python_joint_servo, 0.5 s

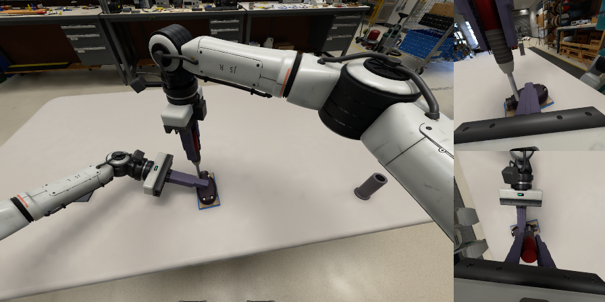R joints 94 -8 -86 61 -88 94 -10, 478 92 179, 0 0 -100, 98 -18 0, 29. L joints 44 46 -66 80 -40 60 -99, 446 72 57, -8 -95 -31, -100 9 0, 0. Torso joints 326. Base. Head 0 47. Camera 148 0 534, 68 0 -73, 0 -100 0
right.servo_j([1.641, -0.132, -1.507, 1.072, -1.535, 1.649, -0.179])
right.gripper.move(0.029)
left.servo_j([0.767, 0.798, -1.159, 1.388, -0.700, 1.055, -1.735])
left.gripper.move(0.000)
torso.move(0.326)
base.move(0.000, 0.000, 0.000)
head.move(-0.002, 0.824)

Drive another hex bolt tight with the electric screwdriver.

right.servo_j([1.632, -0.130, -1.515, 1.080, -1.543, 1.639, -0.173])
right.gripper.move(0.000)
left.servo_j([0.768, 0.798, -1.162, 1.386, -0.705, 1.054, -1.731])
